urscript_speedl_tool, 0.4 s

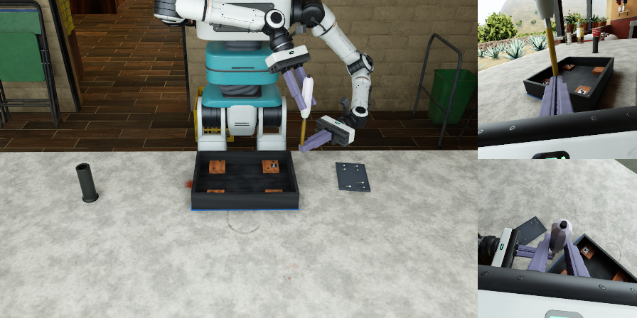R 200 525 1078, 39 76 -51, -79 0 -61, 28. L 206 681 1085, -80 10 -60, -60 0 80, 1. Base. Camera 781, 0 56 83, 100 0 0

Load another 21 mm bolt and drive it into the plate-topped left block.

speedl(in_tool([0.000, 0.000, 0.000, 0.00, 0.00, 0.00]), a=5) # right
rq_move(255) # right
speedl(in_tool([-0.001, 0.001, -0.002, 0.00, -0.01, 0.00]), a=5) # left
rq_move(226) # left
set_base([0.000, 0.000, 0.000])
